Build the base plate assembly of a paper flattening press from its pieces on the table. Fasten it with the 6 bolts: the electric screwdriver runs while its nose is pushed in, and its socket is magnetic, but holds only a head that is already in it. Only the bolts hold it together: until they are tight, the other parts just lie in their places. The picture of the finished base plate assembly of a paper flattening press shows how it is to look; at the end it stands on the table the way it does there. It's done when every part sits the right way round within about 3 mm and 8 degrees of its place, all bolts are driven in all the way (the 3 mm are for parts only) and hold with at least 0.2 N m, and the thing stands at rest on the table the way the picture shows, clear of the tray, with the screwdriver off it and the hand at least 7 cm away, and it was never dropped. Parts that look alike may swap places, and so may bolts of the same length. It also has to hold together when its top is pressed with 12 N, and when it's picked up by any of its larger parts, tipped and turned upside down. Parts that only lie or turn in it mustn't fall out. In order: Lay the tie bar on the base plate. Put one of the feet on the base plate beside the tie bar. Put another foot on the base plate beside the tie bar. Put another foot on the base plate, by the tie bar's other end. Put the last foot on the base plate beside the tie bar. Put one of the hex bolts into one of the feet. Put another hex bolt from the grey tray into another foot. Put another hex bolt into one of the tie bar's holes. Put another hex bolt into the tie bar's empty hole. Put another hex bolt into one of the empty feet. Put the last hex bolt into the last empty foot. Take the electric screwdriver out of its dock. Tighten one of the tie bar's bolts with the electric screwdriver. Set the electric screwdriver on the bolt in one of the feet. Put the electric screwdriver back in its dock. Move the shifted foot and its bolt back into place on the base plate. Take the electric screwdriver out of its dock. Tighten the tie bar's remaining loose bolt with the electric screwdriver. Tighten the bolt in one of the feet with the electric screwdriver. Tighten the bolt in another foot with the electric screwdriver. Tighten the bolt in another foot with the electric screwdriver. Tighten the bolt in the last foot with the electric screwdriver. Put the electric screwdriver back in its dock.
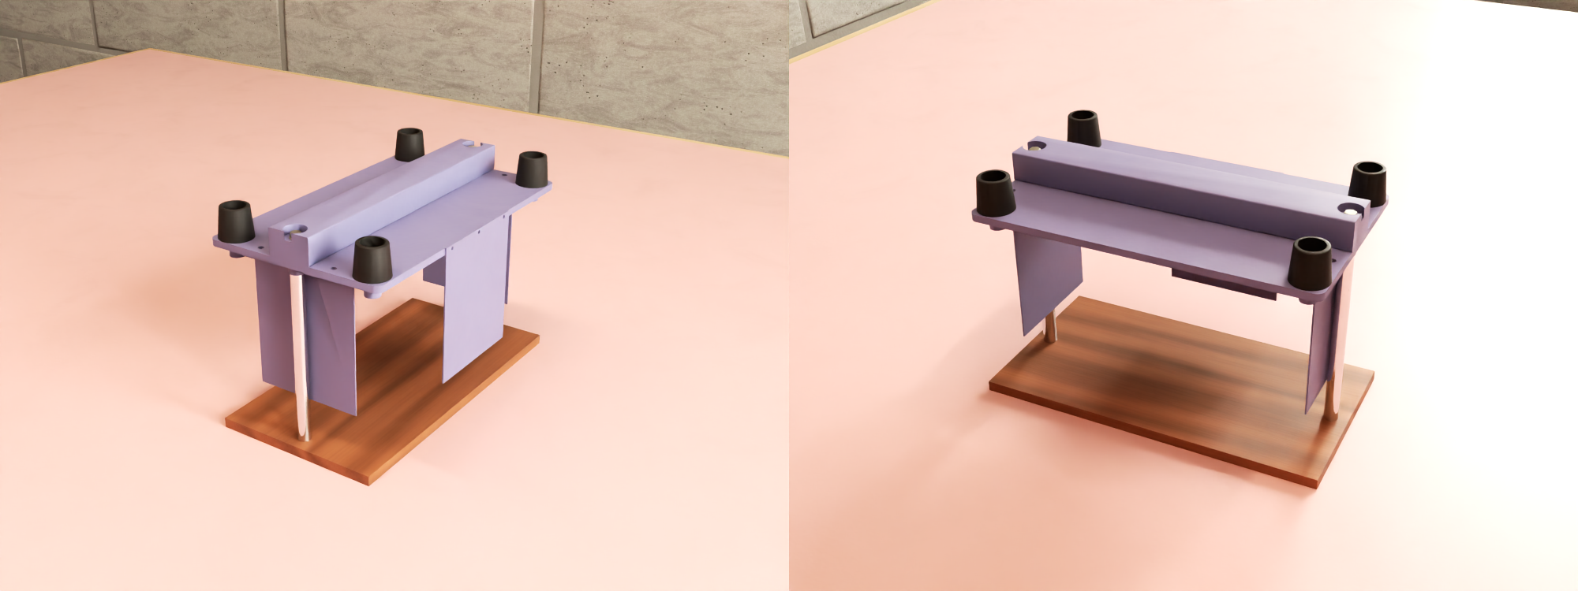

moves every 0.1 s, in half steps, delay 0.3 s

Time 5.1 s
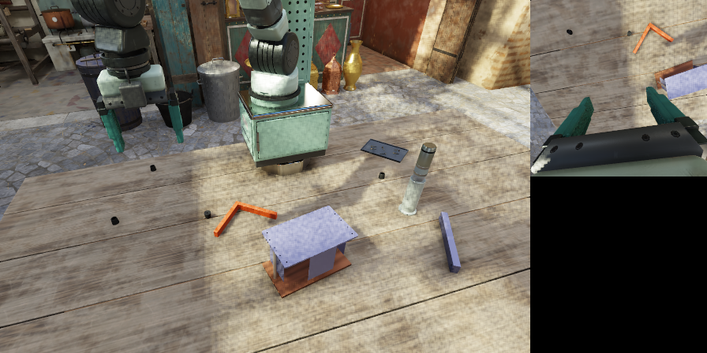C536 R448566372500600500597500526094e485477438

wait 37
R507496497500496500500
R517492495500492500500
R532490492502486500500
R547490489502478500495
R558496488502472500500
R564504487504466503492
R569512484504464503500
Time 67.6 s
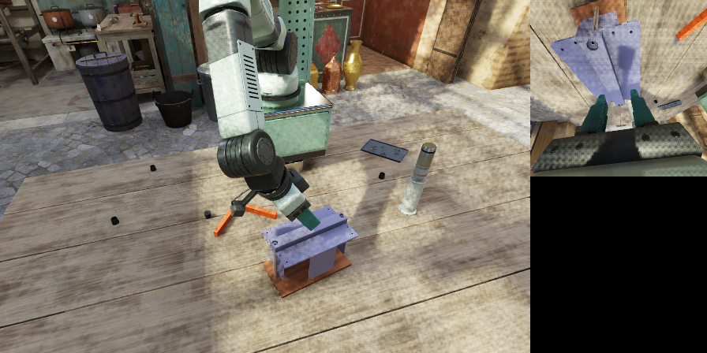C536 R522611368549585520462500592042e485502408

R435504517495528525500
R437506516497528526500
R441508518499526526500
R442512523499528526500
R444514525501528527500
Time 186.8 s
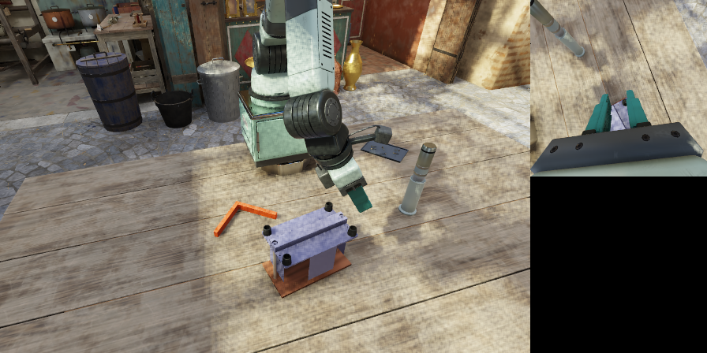C536 R551597369549587507514500401030e519486420

R557440567502472500500
R562450572502468500504
R566460573500468500500
R571468572500466498505
R574476575500464498500
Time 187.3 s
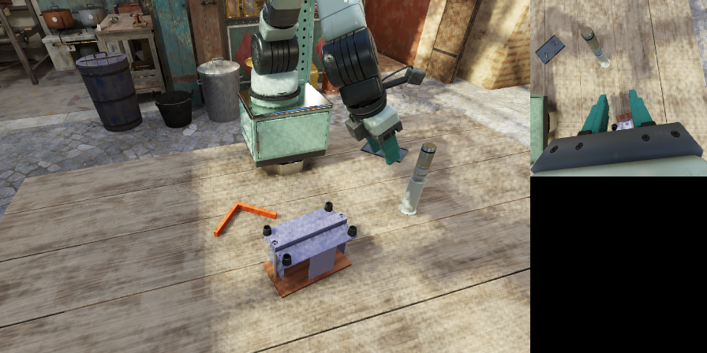C536 R566580385546587519538500408042e523476435

R576484575500464500504
R578488578502462500500
R575492579502462500505
R568496584500464500500
R562502586500464500505
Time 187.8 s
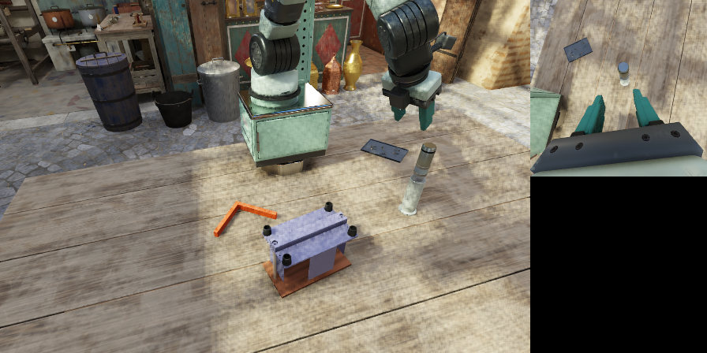C536 R584574404538587532564500423051e527474441

R559512590500464498500
R558524594500464498504
R550532592500464500500
R541540588500464500504
R531544584500468500500
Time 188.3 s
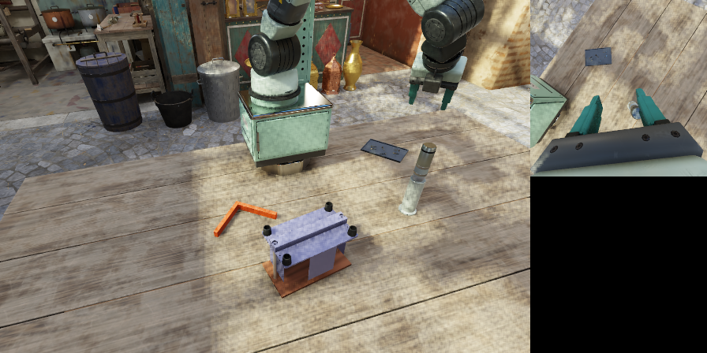C536 R604576430524587544588500453065e538476445

R527552587500468500504
R520558582500468500500
R514566579500470500503
R508572571500474500500
R503578566502476500500
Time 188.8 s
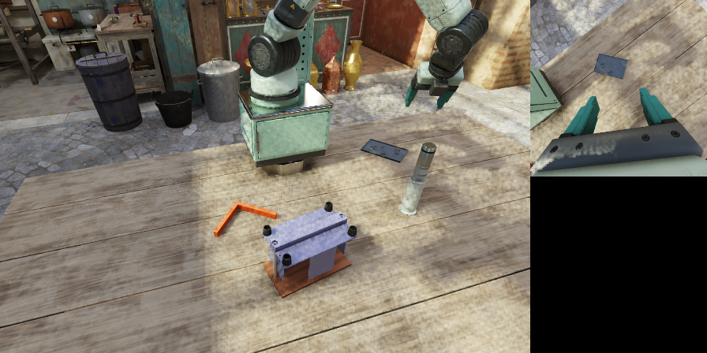C536 R612587452509587549598500481073e549480445

R498584557500480500500
R498590551500484498504
R501598543500486498500
R504596529500490500500
R502586519500492500500
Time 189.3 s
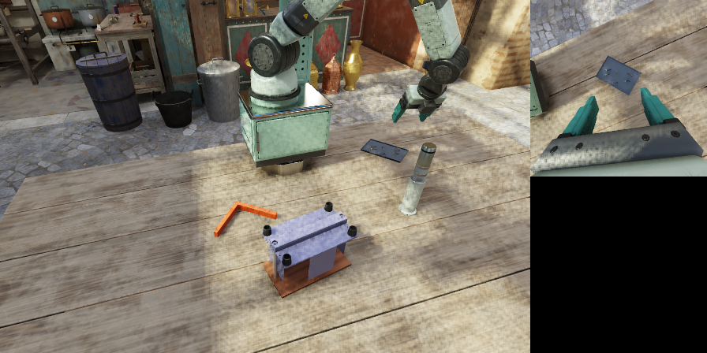C536 R613609471497587550600500504080e564491444

R499572512
R499552506498498500500
R500530502
R500514500
hold
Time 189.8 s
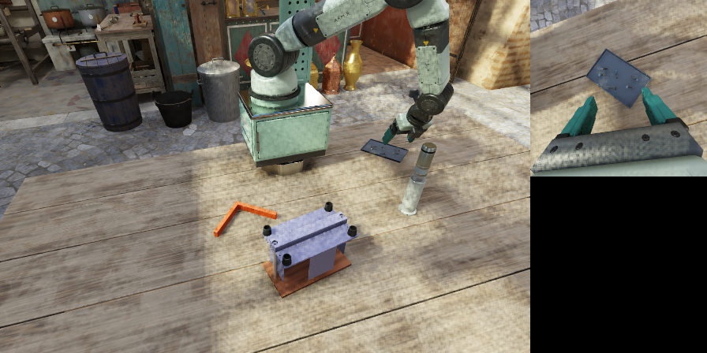C536 R614632477493586550599500512080e578509441

hold
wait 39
R498500502500496500500
R497498504498490500495
R499498506494482499500
R499498506490476498494
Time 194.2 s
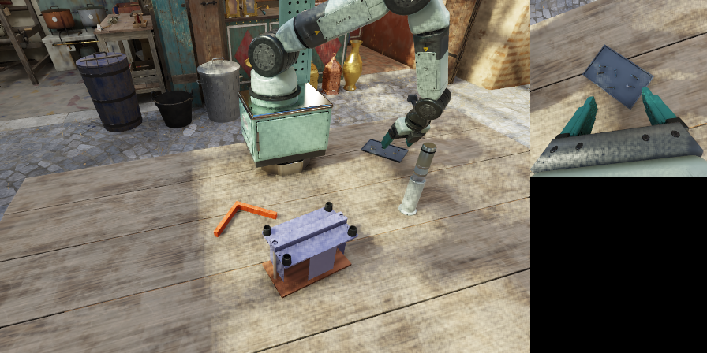C536 R613635477493587549599500513080e580512441

R496500507489472496500
R496502507489466496495
R498504508489464496500
R498506508489466496495
R498508510489466494500
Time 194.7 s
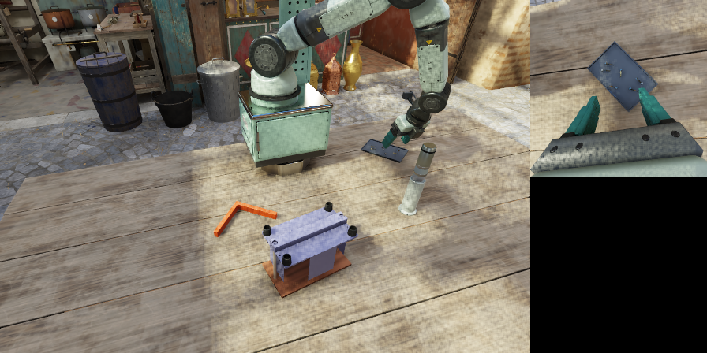C536 R613635479486590541594500534065e582510447

R500510510489466494495
R500510508489466492500
R500508508489466492495
R500506508491466492500
R501508506492464490495
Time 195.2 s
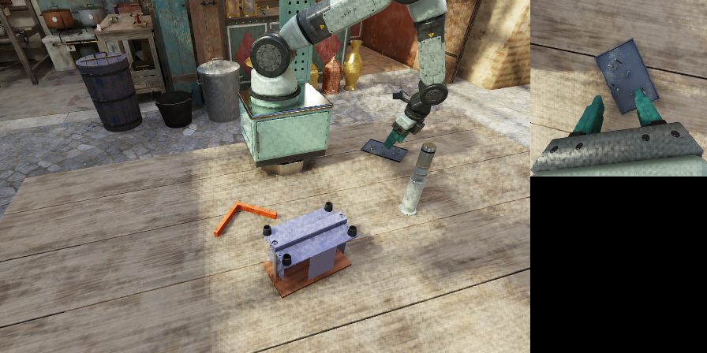C536 R612637481480595525578500563055e585510458

R501508506492466490500
R500508508492466490495
R501508506492464488500
R501510506494466489495
R500514508496468489500
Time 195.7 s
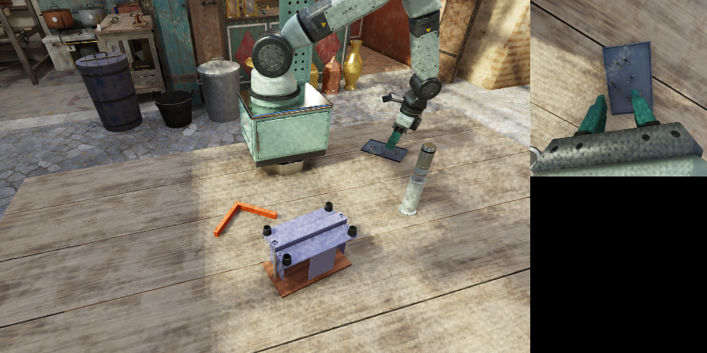C536 R613639483483598511553500585040e587509467

R500518508496470489500
R501522506498476491500
R501522504499482494500
R502516502498490498500
R502512502498496500503
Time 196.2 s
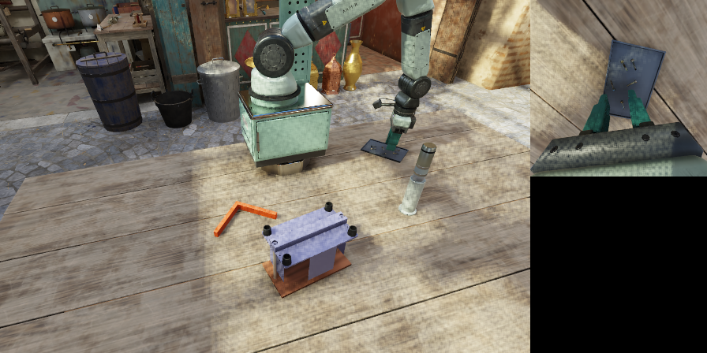C536 R613643485491600502525500597035e587509474

R502506500
hold
hold
R500500500500500500503
R500500500500500500503
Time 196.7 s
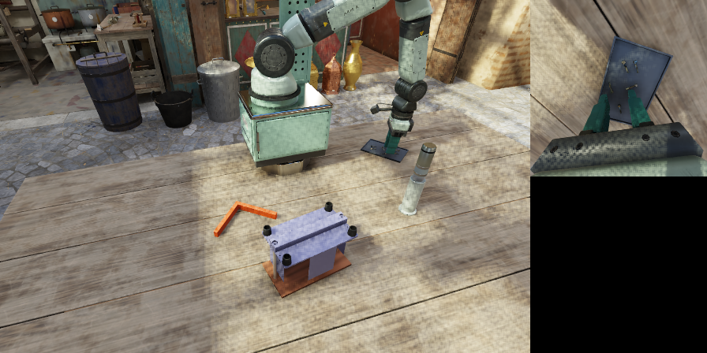C536 R613646486493600501518500598035e589512477

R500500500500500500503
R500500500500500500495
hold
hold
hold
hold
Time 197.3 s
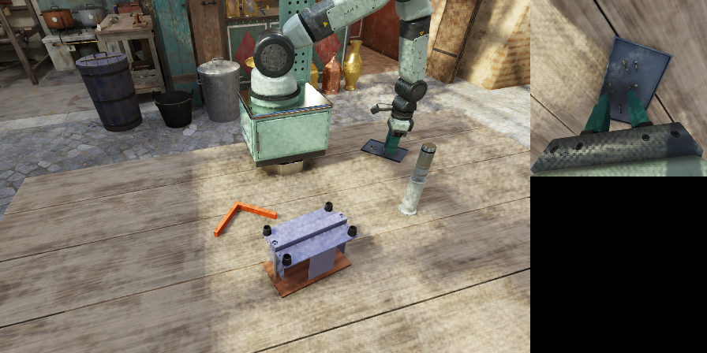C536 R613646486493600501518500598033e589512477

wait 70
R500500500500500500492
R500502498
R502504498500500500480
R505506497
R505508497
R505508497
R504508499
R504508499
R502508498
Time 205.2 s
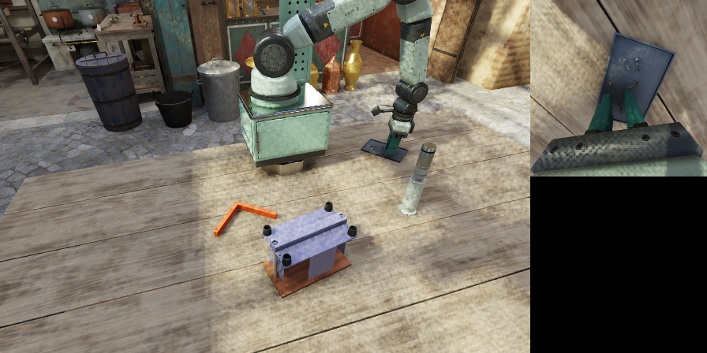C536 R614648485493600501518500598017e590513476

R502506498
R504504499
R500500500
hold
hold
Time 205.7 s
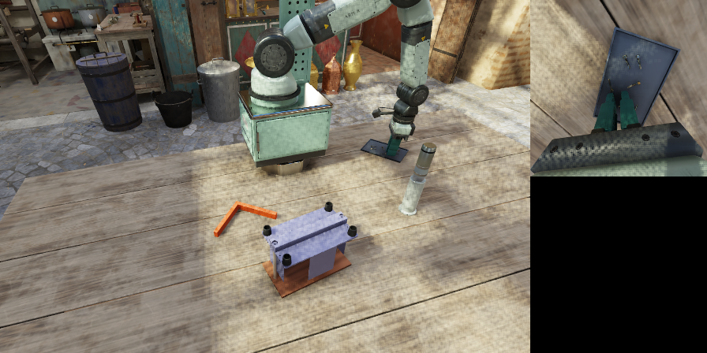C536 R615650485492600501518500598013e591515476

hold
hold
R500500500500500500488
hold
hold
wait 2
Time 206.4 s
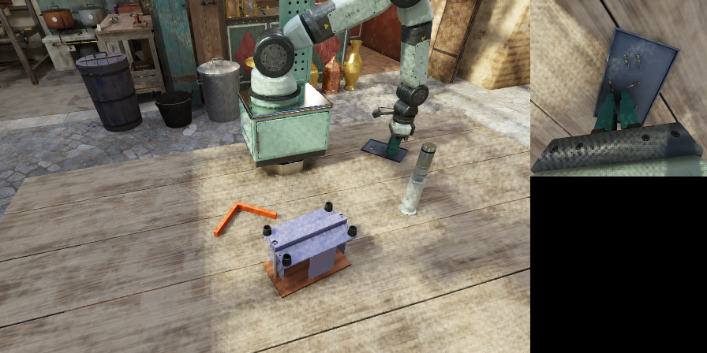C536 R615650485493600501518500598007e591515476

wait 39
R500498500
R498488500
R498474500
R497452495
R496432489502498502500
R496416481501494506500
R494406470502492511500
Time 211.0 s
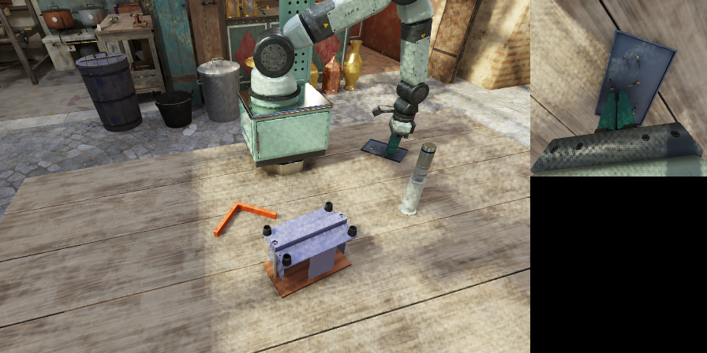C536 R614646485493600501518500598006e588510475

R489404457501490513500
R485406444501488515500
R481414437502484519500
R477424432501482523500
R479428424501480525500
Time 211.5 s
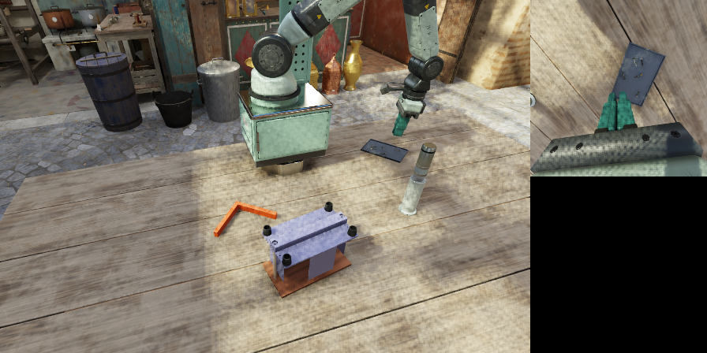C536 R612621476485599501511500599006e575494465

R480428418501478527500
R481438416499478526500
R480446410496476528500
R476456409494474529500
R472464410494476529500
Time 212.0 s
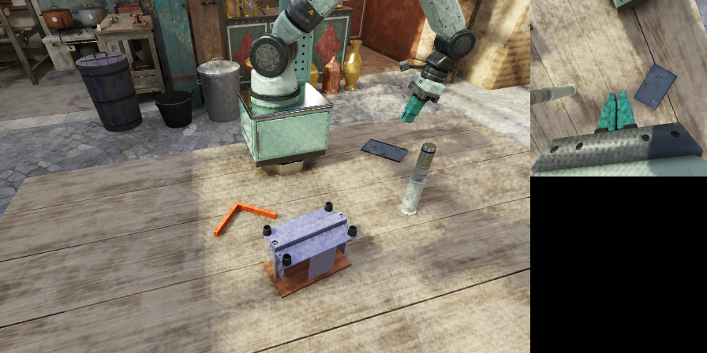C536 R607600456465594498493500600006e568489457

R467470411492476529500
R465472413490474529500
R462472410490474529500
R461474414490476527500
R460478420488476526500
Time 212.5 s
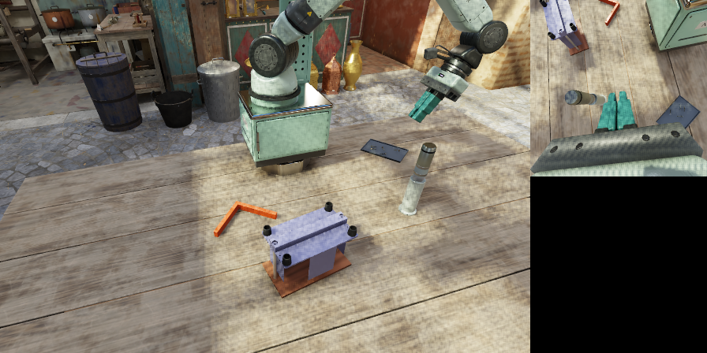C536 R599589431444581482470500595006e568492452

R457484424484474525500
R450492426485474523500
R445498431485474523500
R440500436483474523500
R437500442481474523500
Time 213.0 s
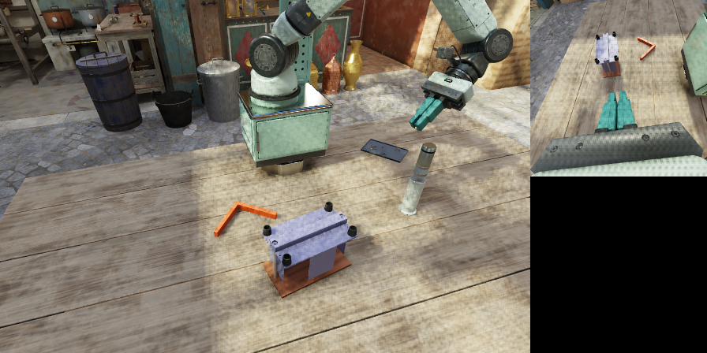C536 R589583411433564462451500587006e568493450

R433504447481476521500
R432512455481476521500
R431520457479474520500
R429528459478474518500
R428540464478476516500
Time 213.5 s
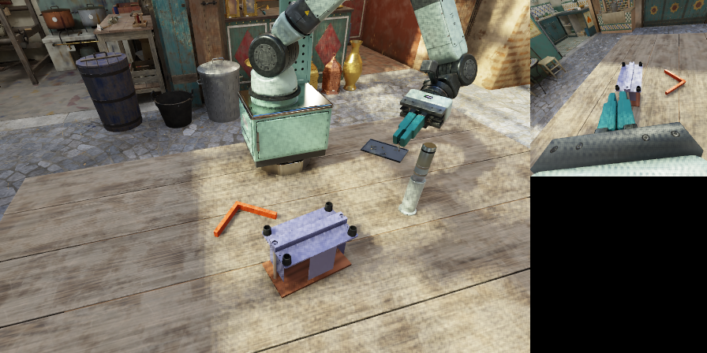C536 R572583393433541437431500573006e568492449

R430552471479478514500
R441566479481480512500
R450572487486484509500
R462568494489488506500
R478554497493494503500
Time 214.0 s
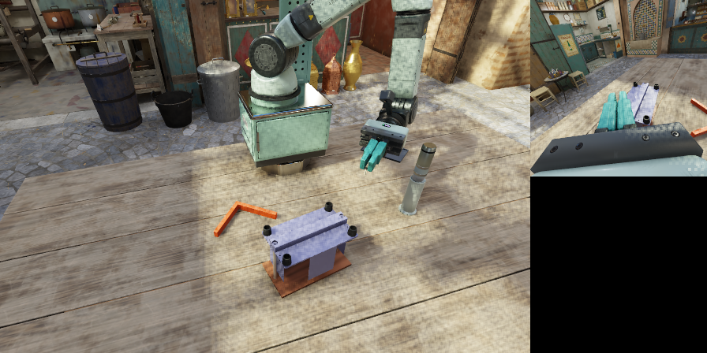C536 R551594382447513416416500554006e579509444

R492538500498498502500
R498520500
R502508500
hold
hold
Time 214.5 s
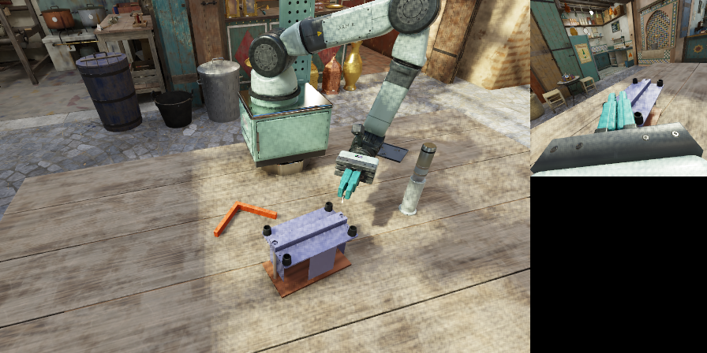C536 R544609381453504412412500547006e586526440

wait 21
R498500502
R496500501
R494500501
R491500502
R491500504
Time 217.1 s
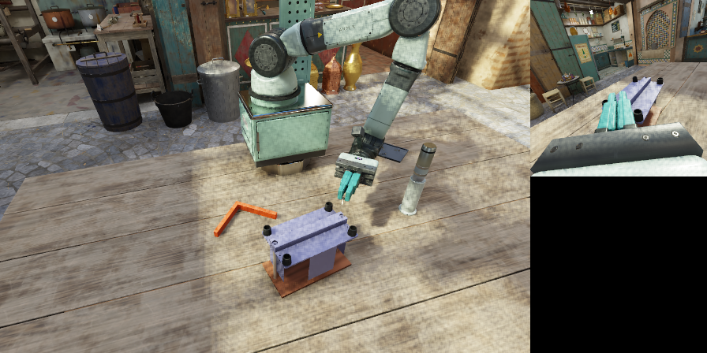C536 R544609381453505412412500547006e586526440

R489500504
R489502504
R491502504
R491500504
R489500502
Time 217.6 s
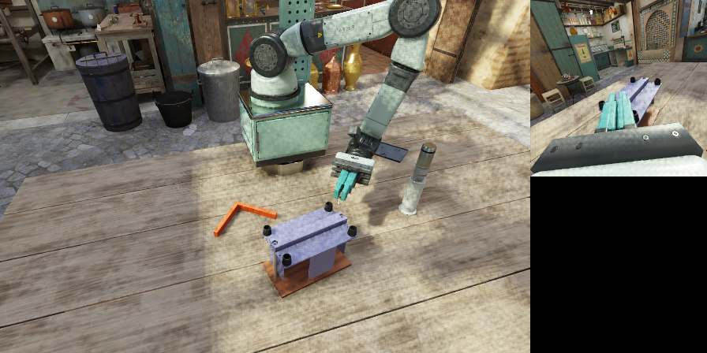C536 R542609382453505412412500547006e586527439

R489500502
R489500504
R491500504
R491502502
R493504503
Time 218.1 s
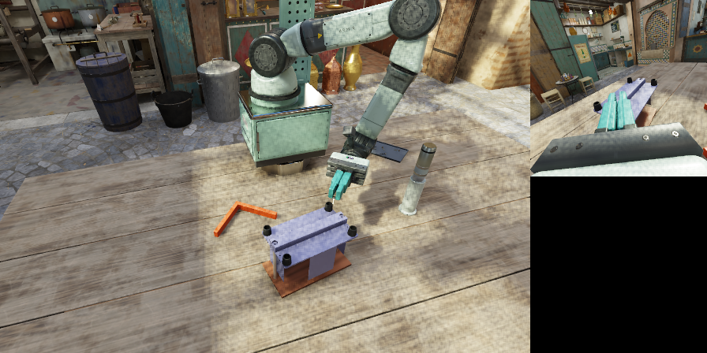C536 R539610382453505412412500547006e586528439

R496506501
R498508502
R500510500
R500510500
R500508500
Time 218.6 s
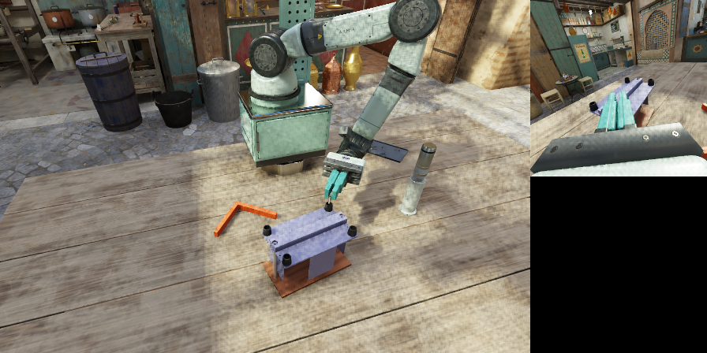C536 R537610383453505412412500547006e586529438

R500506500
R500506500
hold
R500500500
hold
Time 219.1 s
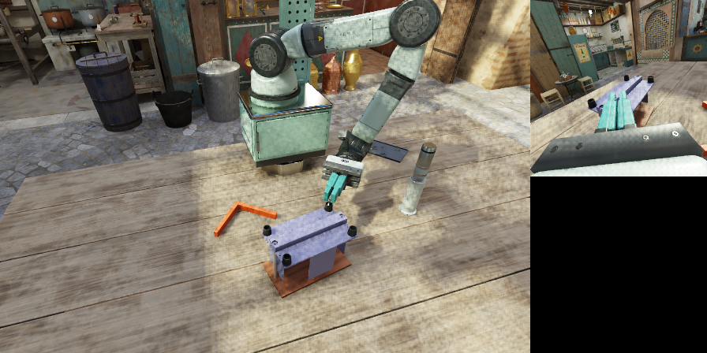C536 R537613383453505412412500547006e587532438

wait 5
R500502500
hold
hold
hold
hold
